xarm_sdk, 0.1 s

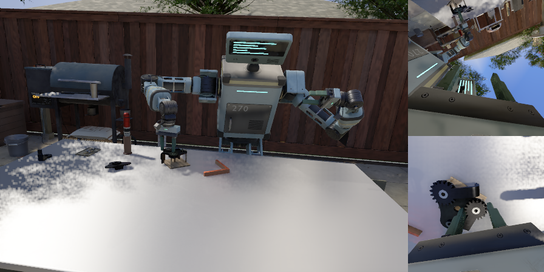R 394 -436 74, 0 0 -100, -27 -96 0, 49. L 439 214 369, 0 -100 0, 82 0 58, 72. Base. Camera 1684 -258 522, -96 0 -28, -1 100 5
right.set_servo_cartesian([394.0, -435.7, 74.1, 179.8, 0.1, -15.8])
right.set_gripper_position(379)
left.set_servo_cartesian([438.6, 214.1, 368.8, 89.9, 54.8, -0.2])
left.set_gripper_position(556)
base.move(0.0, 0.0, 0.0)

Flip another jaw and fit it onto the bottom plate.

right.set_servo_cartesian([394.0, -435.7, 75.1, 179.9, 0.2, -15.8])
right.set_gripper_position(488)
left.set_servo_cartesian([438.6, 214.3, 368.6, 89.8, 54.9, -0.2])
base.move(-0.1, -0.1, 0.0)
